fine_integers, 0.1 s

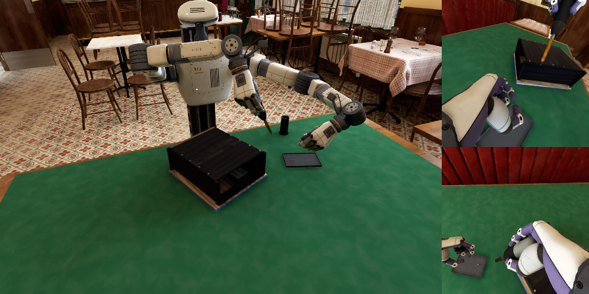R 593 74 1050, -3 51 -86, 87 -41 -27, 25, tips 15 24 124, 24 62 126, 6 66 125, -11 44 56, -22 41 51. L 602 255 870, -61 -44 -66, -63 78 5, 4, tips 17 -33 106, 18 -61 108, 7 -43 74, -9 -40 66, -21 -39 60. Base. Camera 1362 -283 1441, -81 22 -55, 29 96 -4
59345,7428,104952,-22838,-13459,-3339,2470,1516,2398,12404,2358,6175,12551,617,6563,12528,-1064,4358,5579,-2194,4144,5083,60207,25538,86966,7934,-21684,2870,413,1750,-3299,10623,1809,-6079,10824,653,-4345,7376,-949,-3974,6595,-2130,-3902,5987,0,0,0

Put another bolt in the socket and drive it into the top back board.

58646,4471,105373,-22989,-13943,-2979,955,1605,4784,11697,2276,5440,12320,567,5143,11922,-1076,4365,5548,-2138,4133,5117,59964,25306,86363,6328,-22908,2038,446,1755,-3233,10678,1809,-6067,10814,648,-4360,7309,-952,-3973,6603,-2116,-3954,5912,1,15,0
